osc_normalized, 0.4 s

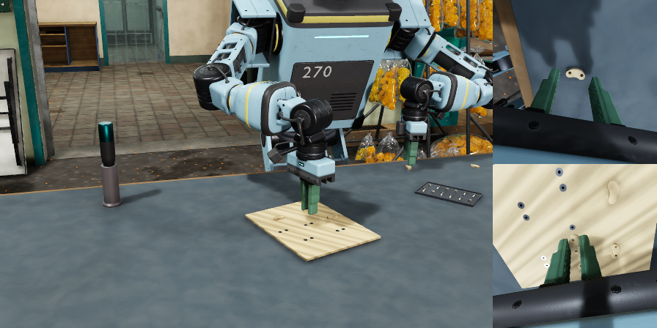R 600 -253 50, 0 2 -100, -95 -30 0, 13. L 294 182 31, 1 0 -100, 97 -25 1, 39. Base. Camera 1589 -647 513, -92 23 -32, 24 97 0

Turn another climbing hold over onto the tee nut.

[0.011, -0.015, -0.109, -0.031, 0.000, -0.032, 0.82, 0.000, 0.000, 0.000, 0.000, 0.000, 0.000, 0.29, 0.000, 0.000, 0.000]
